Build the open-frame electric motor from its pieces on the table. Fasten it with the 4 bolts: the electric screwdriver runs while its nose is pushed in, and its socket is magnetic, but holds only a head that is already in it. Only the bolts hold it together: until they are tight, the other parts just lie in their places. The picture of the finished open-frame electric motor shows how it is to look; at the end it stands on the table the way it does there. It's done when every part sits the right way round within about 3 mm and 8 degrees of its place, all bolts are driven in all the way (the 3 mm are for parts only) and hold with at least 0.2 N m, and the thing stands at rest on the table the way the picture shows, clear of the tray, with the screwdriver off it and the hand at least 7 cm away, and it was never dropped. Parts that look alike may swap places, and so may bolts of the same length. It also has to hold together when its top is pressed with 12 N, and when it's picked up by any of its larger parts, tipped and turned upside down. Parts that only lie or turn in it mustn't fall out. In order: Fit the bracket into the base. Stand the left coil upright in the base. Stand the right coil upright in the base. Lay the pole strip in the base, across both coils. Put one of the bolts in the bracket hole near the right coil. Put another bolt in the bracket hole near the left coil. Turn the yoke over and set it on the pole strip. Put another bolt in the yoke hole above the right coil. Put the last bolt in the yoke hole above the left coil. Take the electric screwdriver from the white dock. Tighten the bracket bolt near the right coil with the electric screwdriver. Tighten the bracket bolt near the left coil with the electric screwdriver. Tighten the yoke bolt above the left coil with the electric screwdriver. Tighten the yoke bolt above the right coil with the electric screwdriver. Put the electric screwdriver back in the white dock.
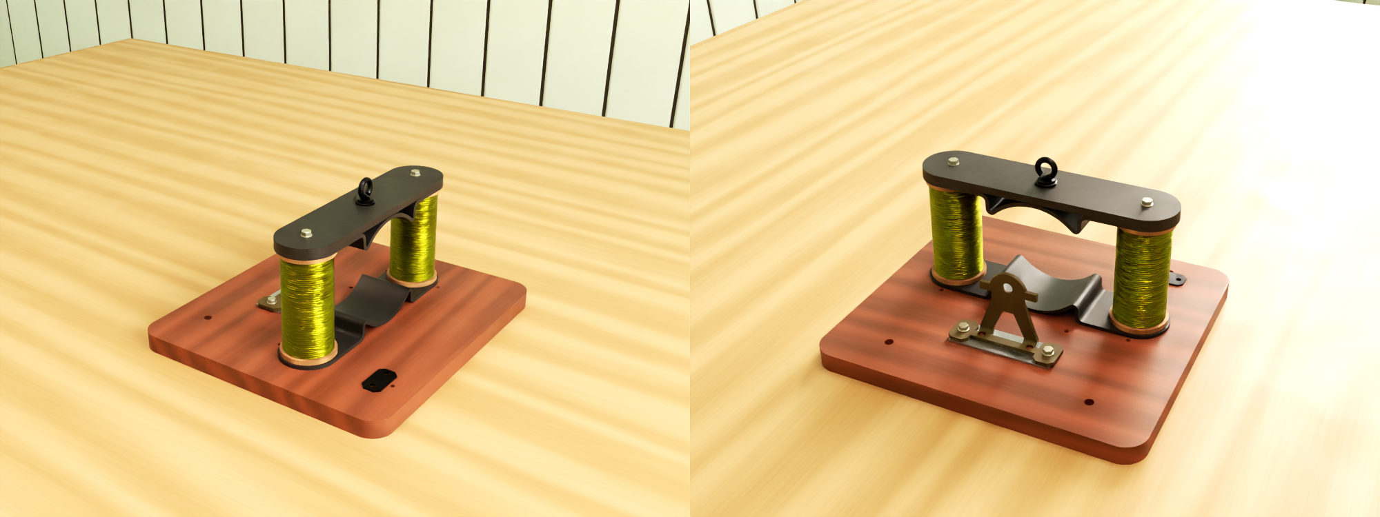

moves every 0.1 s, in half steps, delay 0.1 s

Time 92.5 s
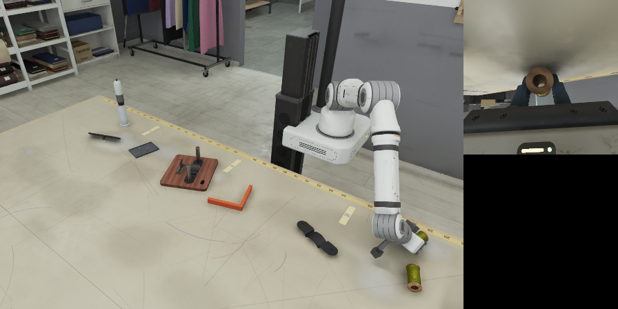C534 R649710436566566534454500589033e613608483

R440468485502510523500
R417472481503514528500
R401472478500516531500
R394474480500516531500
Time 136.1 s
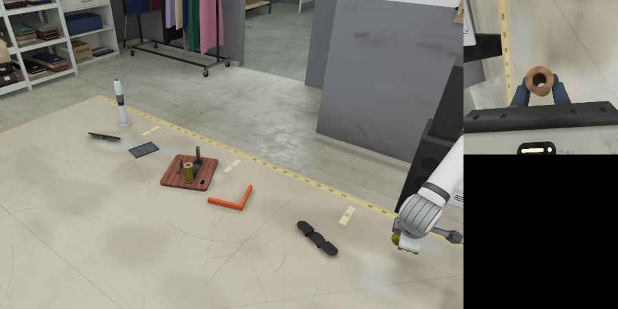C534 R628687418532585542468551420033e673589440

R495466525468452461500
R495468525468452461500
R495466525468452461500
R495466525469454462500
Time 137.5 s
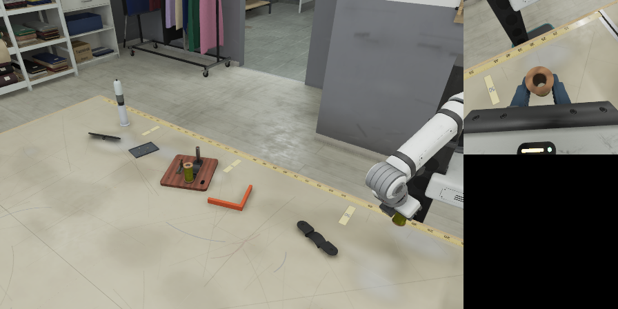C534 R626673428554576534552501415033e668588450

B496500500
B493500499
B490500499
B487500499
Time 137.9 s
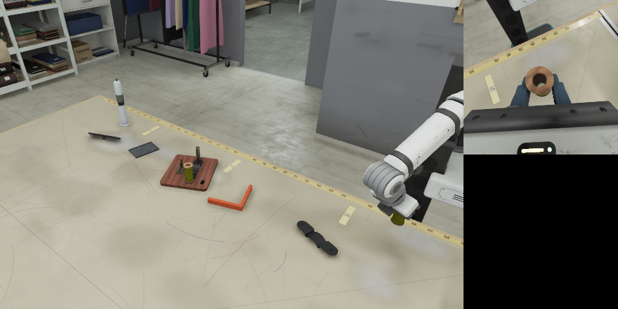C534 R624673429555576534553500415033e666588451

R499498502 B483500498
B480500498
R497498503 B477500497
R499498502500502500500 B474500496
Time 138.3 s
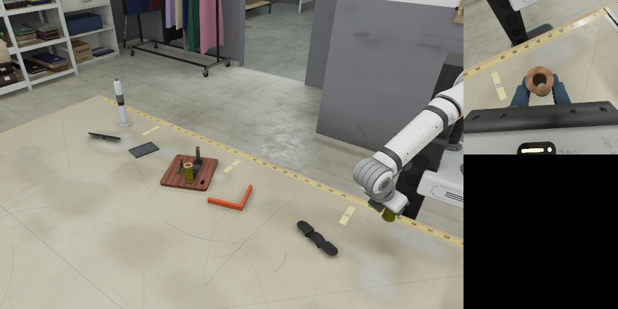C534 R619672433555576534553500415033e661588454

R497498503 B471500495
B468500495
R500498503 B465501495
B463501495
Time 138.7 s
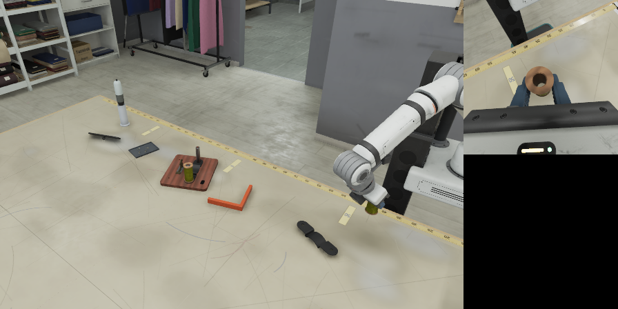C534 R608672441555576533551500414033e650588462

B460501495
B458501496
R503500500 B456502497
B454502498
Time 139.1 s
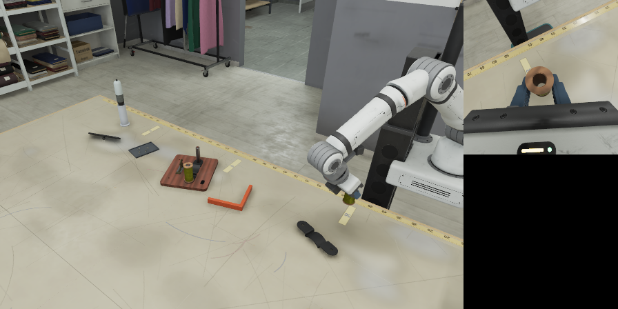C534 R594672452556576532550500414033e636588472

R504498498 B453502499
R503498497500498500500 B451502500
B449502501
R503498497 B448502502
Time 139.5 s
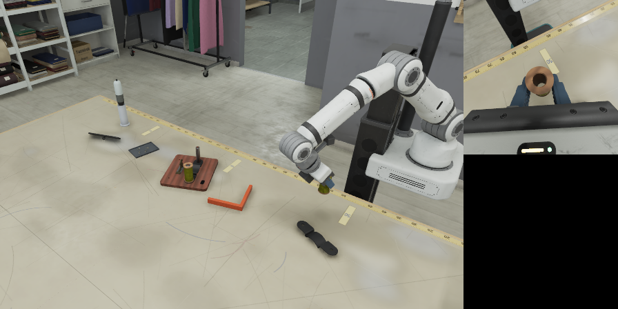C534 R577672464556576532549500413033e620588484

B447502502
R503498497 B447502502
B446502502
R501498498 B445502503
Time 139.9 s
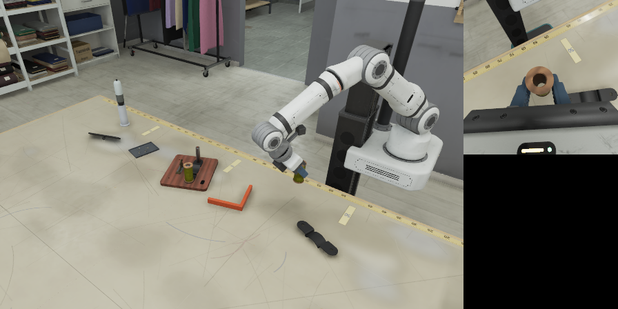C534 R559672478556576531549500413033e601588497

R503498497 B445502503
B446502504
B446502504
B446502504
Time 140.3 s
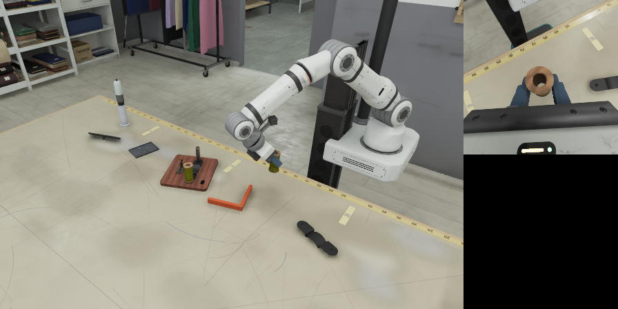C534 R540672493557576531548500412033e583588512

R501500498500498500500 B446502504
B447502504
R501498498 B448502504
B450502504
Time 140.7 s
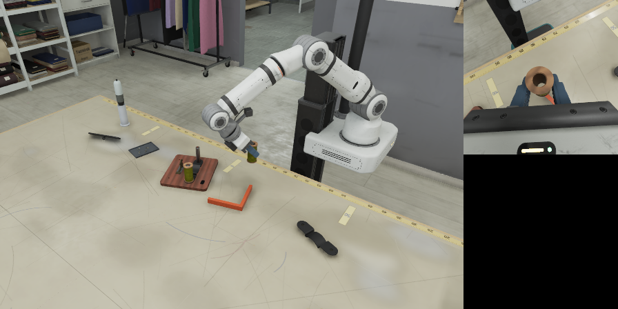C534 R521673507557577531547500412033e564588526

B451502504
R503498497 B453502505
B455502505
B456502505
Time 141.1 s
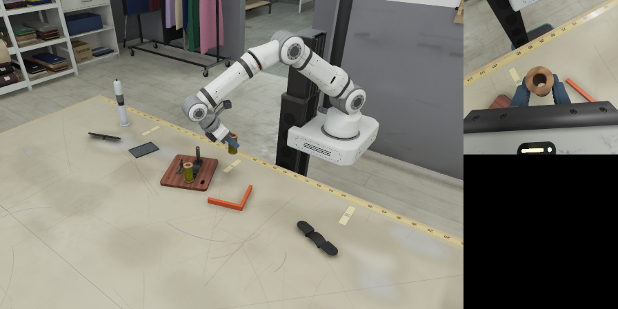C534 R504673521557576530547500412033e548588539

B458502505
R501498498 B461502506
B463502506
R503498497 B466502506
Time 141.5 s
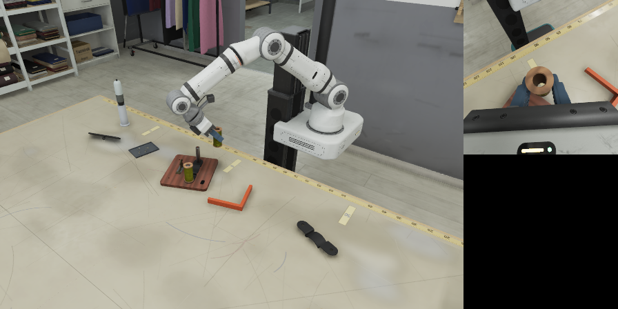C534 R490673533557576529546500411033e533588550

B468502506
B471502506
B474502507
R503498497 B477502507
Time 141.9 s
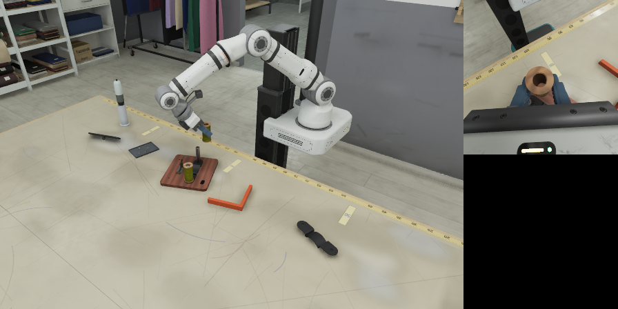C534 R479673542557576529545500411033e523588559

B480502506
B483502506
R500498500 B487502506
B490502505
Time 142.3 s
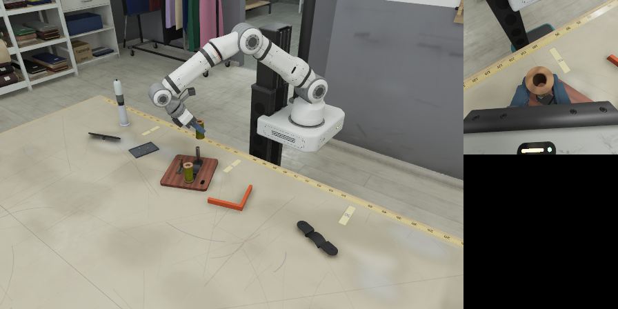C534 R473673547557577529545500411033e516588564

B493502505
hold
R500498500
hold
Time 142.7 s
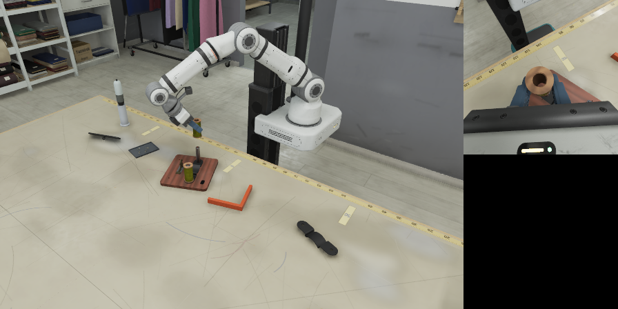C534 R470673549557576529545500411033e514588566

R499498502
hold
hold
hold
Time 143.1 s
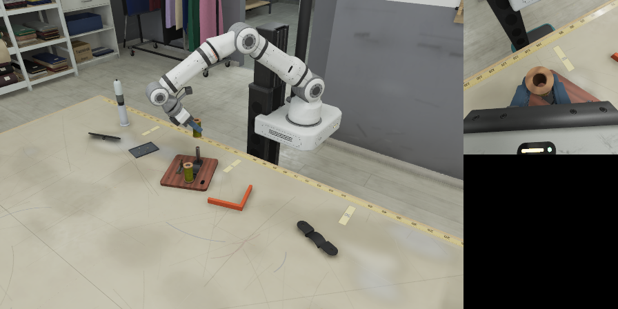C534 R470672549557577529546500411033e514588566

hold
hold
hold
hold
B500500500
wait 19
R501500498500504500500
R500504497500510500500
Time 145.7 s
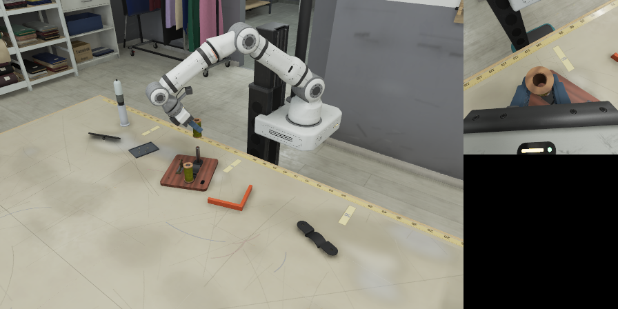C534 R470672549557577529546500411033e514588566

R499508494500518500500
R499514492500526500500
R500518490500532500500
R501520493500534500500
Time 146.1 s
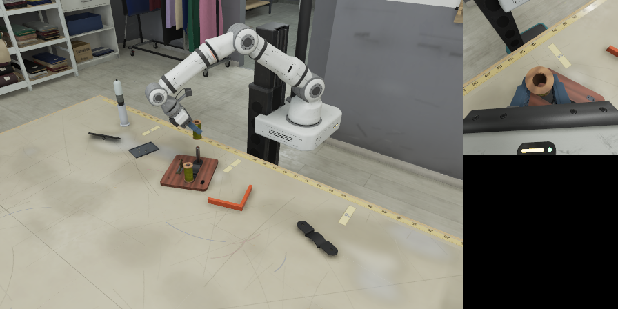C534 R470674547560577522534500406033e512589568

R501524493500528500500
R499530494500520500500
R501528496500510500500
R498520499
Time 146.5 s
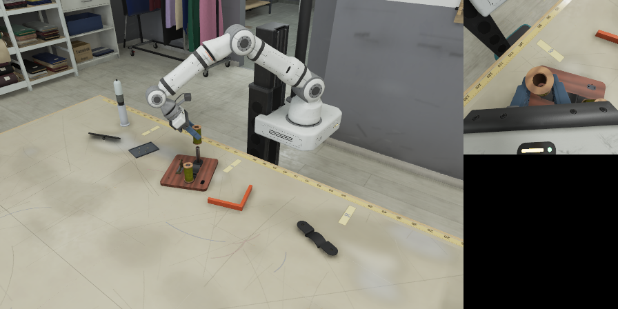C534 R470680546564577510515500401033e510591570

R500510500
hold
hold
hold
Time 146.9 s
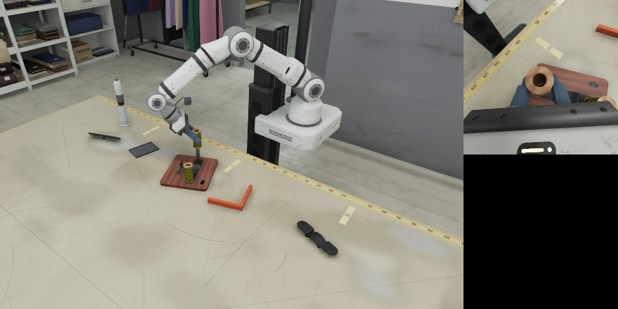C534 R470683546564577509514500401033e509592570

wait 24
R500500500
R500504500
R500508497
R500510497
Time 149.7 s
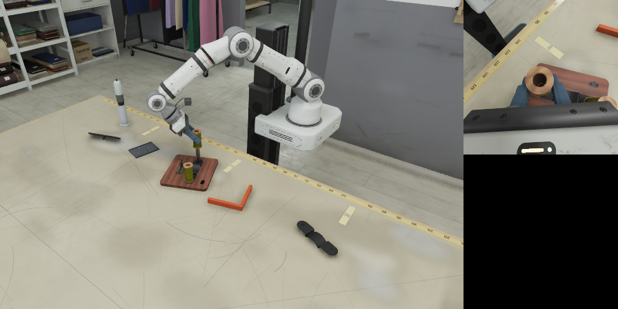C534 R470684546564577509514500401033e509592570

R501508498
R502504501
hold
hold
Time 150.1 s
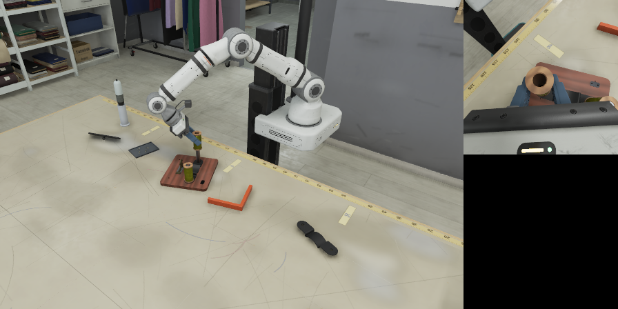C534 R470686546564577509514500401033e509593569

hold
R500498500501500498500
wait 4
R500502500
R500512500
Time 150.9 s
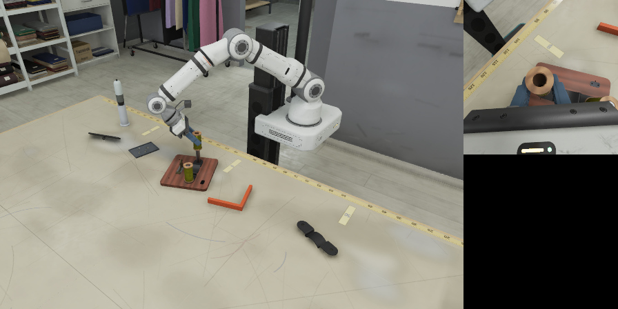C534 R470686546564576509514500401033e508594569

R500522500
R502532501
R502538501
R500542500
